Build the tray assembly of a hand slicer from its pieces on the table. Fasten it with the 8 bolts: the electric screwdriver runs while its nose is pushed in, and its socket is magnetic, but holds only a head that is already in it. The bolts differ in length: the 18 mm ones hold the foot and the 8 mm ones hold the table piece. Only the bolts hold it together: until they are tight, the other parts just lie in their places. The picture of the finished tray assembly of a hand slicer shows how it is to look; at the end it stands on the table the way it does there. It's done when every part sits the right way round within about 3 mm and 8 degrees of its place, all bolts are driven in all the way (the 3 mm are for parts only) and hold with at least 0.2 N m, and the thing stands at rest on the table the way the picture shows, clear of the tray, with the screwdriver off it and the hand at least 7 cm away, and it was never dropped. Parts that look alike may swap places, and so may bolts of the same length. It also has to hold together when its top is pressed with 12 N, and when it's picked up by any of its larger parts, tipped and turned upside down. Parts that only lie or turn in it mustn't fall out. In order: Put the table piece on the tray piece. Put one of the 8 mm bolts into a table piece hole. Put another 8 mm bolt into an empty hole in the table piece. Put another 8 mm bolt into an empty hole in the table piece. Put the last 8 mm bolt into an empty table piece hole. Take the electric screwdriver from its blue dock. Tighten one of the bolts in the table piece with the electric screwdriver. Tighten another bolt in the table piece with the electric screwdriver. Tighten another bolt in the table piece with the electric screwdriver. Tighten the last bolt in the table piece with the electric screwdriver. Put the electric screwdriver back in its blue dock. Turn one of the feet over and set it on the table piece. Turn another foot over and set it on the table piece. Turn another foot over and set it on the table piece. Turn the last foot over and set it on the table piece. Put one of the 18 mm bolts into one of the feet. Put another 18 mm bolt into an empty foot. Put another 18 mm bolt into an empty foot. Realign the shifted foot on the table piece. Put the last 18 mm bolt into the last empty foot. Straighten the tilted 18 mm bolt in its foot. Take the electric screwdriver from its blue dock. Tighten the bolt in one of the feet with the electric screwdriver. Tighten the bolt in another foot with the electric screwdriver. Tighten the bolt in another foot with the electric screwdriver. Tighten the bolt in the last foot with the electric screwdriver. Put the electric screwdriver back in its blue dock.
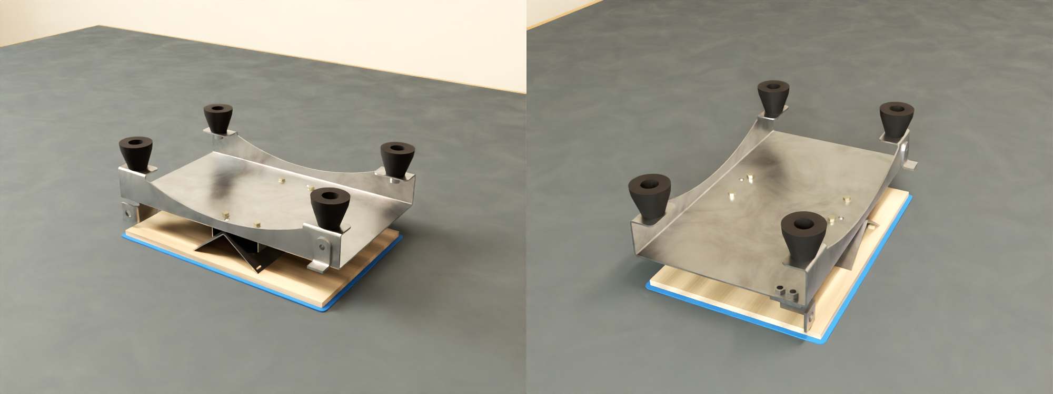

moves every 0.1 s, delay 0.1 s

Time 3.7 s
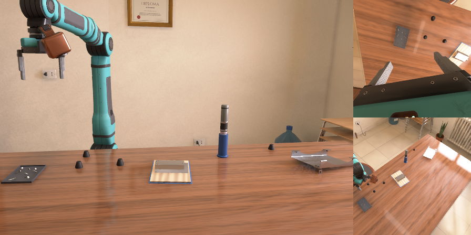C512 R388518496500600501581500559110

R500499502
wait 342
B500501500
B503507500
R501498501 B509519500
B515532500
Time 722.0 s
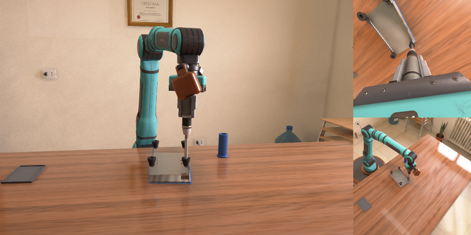C512 R509545480500600499596500473030

hold
hold
hold
hold
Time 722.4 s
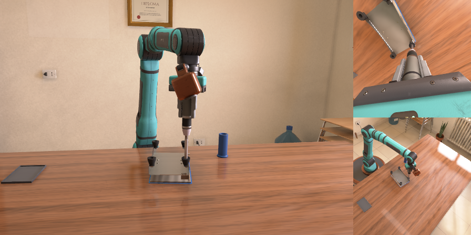C512 R509546479500600499596500473030

hold
hold
hold
hold
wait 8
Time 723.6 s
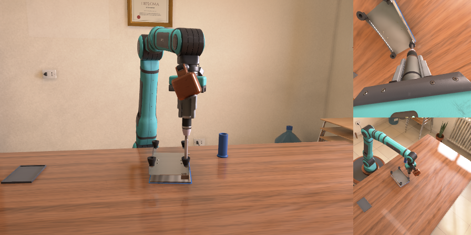C512 R509546479500600499596500473030

hold
R500501502
R500503502
hold
R500503501
hold
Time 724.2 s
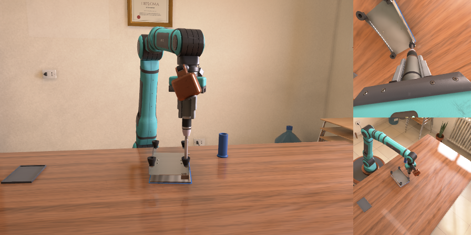C512 R509546479500600499596500473030

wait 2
R500501502
hold
R500500502
R500499502
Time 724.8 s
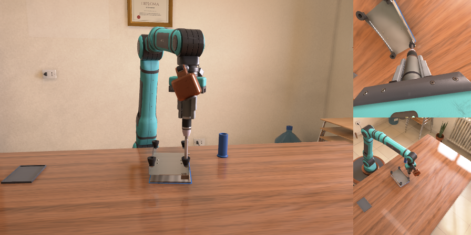C512 R509546479500600499596500473030

hold
R500499502
hold
hold
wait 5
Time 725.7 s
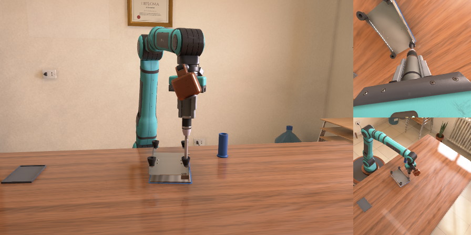C512 R509546479500600499596500473030

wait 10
R500500501
hold
R500499501
R500498501
R500497501
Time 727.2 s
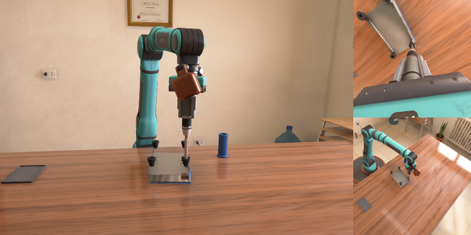C512 R509546479500600499596500473030

R500497502
hold
R500497503
R500497503
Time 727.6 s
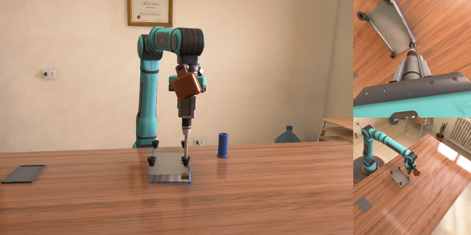C512 R509546479500600500596500473030

R501498503
R501498503
hold
hold
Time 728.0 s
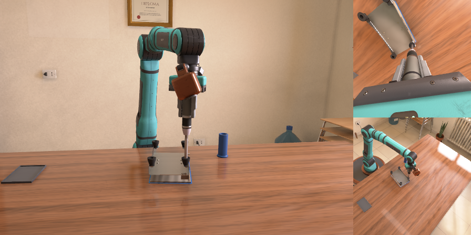C512 R509546480500600500596500473030

R500499502
hold
hold
hold
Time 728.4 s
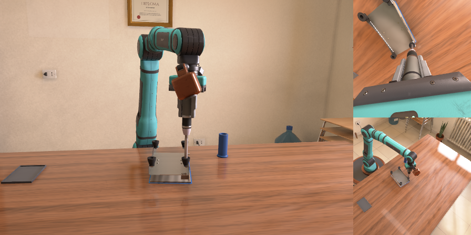C512 R509546480500600499596500473030

hold
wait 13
R501500501
R501500502
R501501502
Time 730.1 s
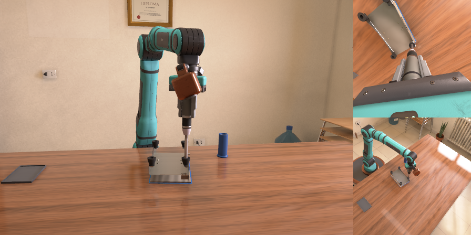C512 R509546480500600499596500473030

R501503502
hold
hold
hold
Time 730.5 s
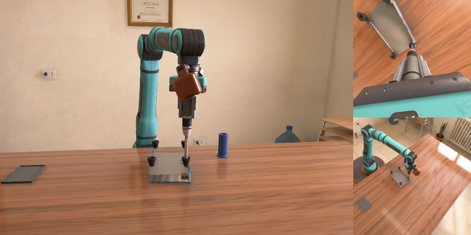C512 R509546480499600499596500473030

R500501501
hold
hold
hold
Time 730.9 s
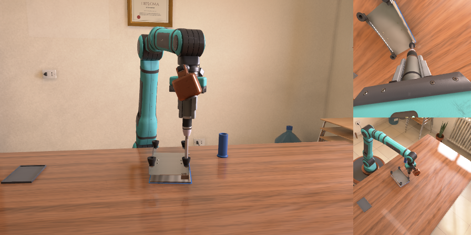C512 R509546480500600499596500473030

hold
R500500502
R499499502
hold
R499498502
hold
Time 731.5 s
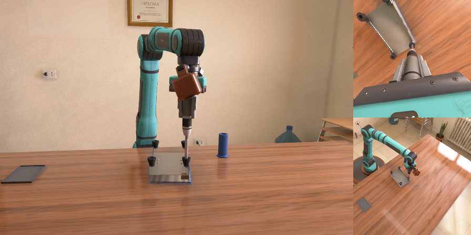C512 R509546480500600499596500473030

hold
hold
hold
hold
hold
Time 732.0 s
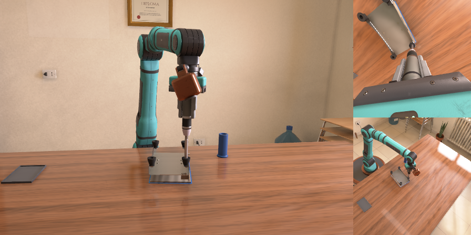C512 R509546480500600500596500473030

hold
hold
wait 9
R500497501
R500496501
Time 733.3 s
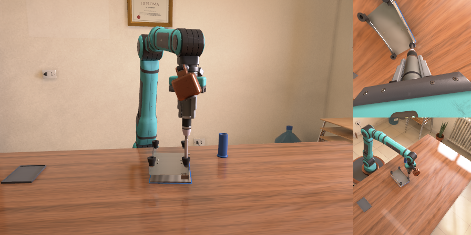C512 R509546480500600500596500473030

R501496500
R501496500
R501497500
R501497500
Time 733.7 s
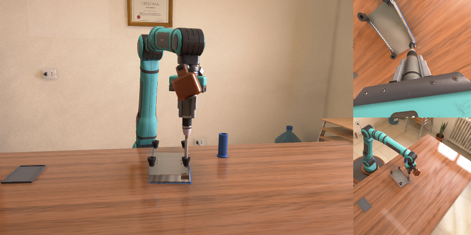C512 R509546480500600500596500473030

hold
R501498500
R501499500
R501499500
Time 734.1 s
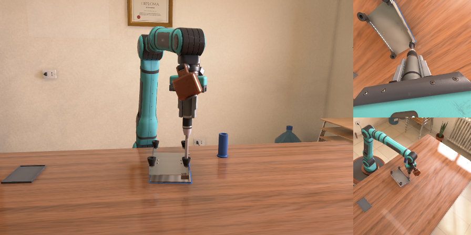C512 R509546480500600500596500473030

R500500500
R499500501
hold
R499499500
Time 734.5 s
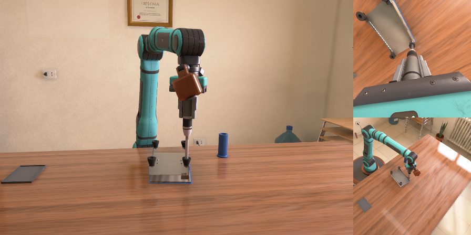C512 R509546479500600500596500473030

R500499499
R501499498
hold
R502499501
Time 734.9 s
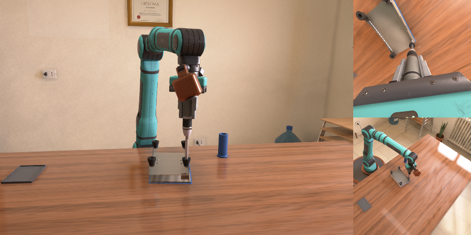C512 R509546479500600500596500473030

R502499503
hold
R500499504
R499499503
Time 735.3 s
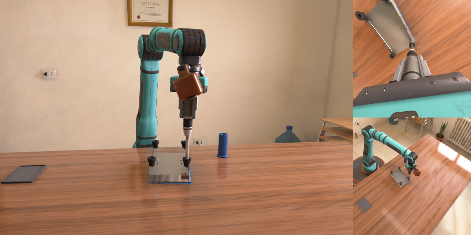C512 R510546479500600499596500473030

R498499502
R498499500
R499499500
R501499500
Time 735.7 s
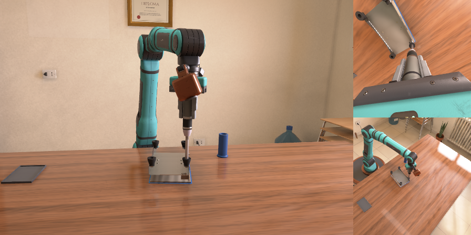C512 R509546479500600500596500473030

hold
R502499501
hold
R501499502
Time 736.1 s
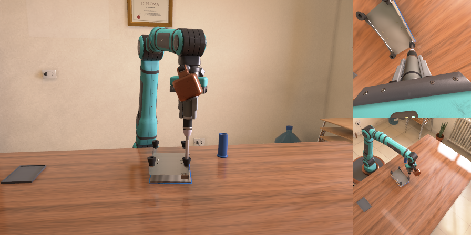C512 R510546479500600500596500473030

hold
R500499502
R500499502
hold
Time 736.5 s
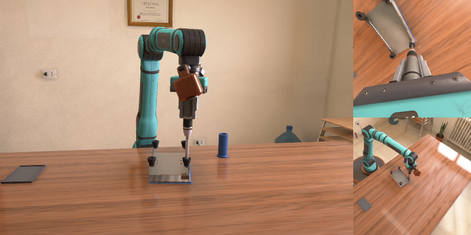C512 R510546479499600500596500473030

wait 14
R500500502
R500501502
R500502501
R500503501
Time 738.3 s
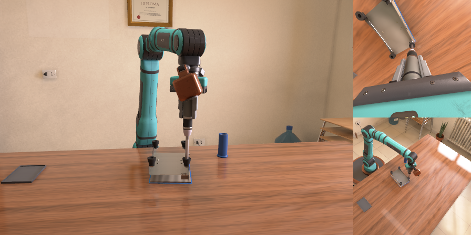C512 R510546479500600499596500473030

hold
R500503501
hold
R500503500
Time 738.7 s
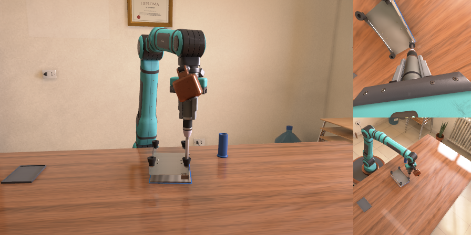C512 R510547479500600499596500473030

hold
hold
R500502501
hold
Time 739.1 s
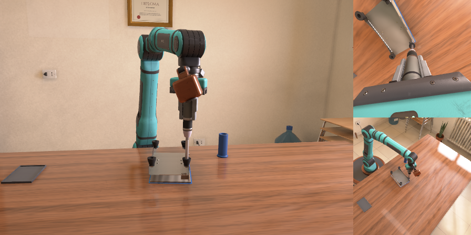C512 R510547479500600500596500473030

hold
R500502502
hold
R500502501
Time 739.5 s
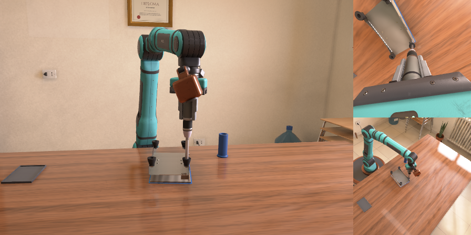C512 R510547479500600500596500473030

hold
R500503500
hold
R500502502
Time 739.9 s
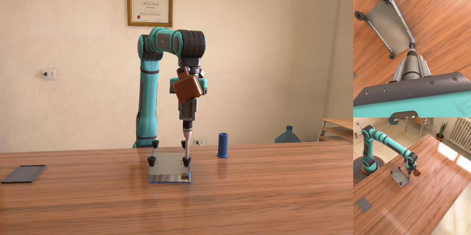C512 R510547479500600500596500473030

hold
R500502502
hold
hold
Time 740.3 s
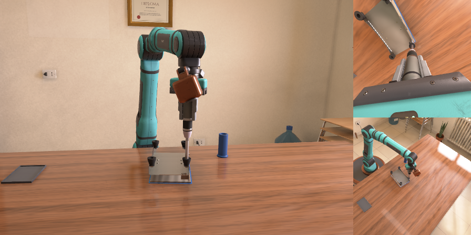C512 R510548479500600499596500473030

hold
hold
R500502501
hold
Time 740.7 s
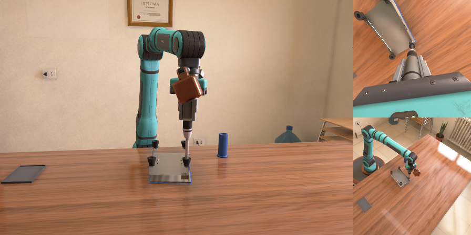C512 R510548479500600500596500473030

hold
R500502502
hold
R500502502
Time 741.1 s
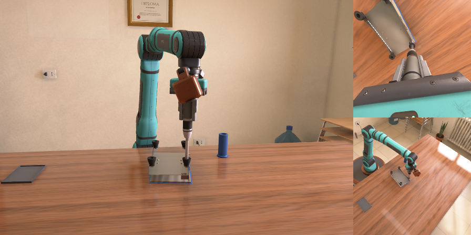C512 R510548479500600500596500473030

R500503501
hold
hold
R500503501
